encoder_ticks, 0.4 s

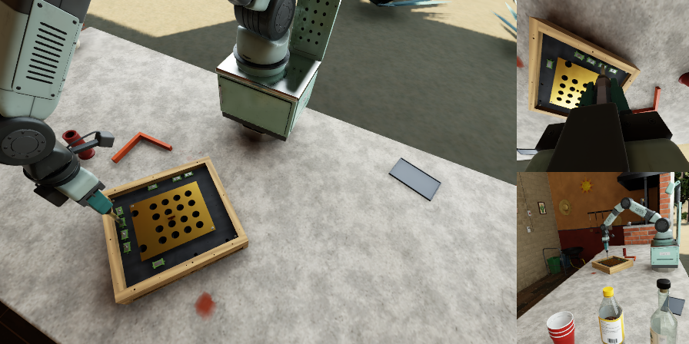R joints 12 49 0 84 0 47 -10, 549 -146 169, 0 0 -100, -3 -100 0, 29. Camera 604 231 644, -51 -19 -84, -44 89 6
2185,2611,2049,3007,2049,2577,1929,29

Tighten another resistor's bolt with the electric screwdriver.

2185,2615,2049,3011,2049,2566,1929,0
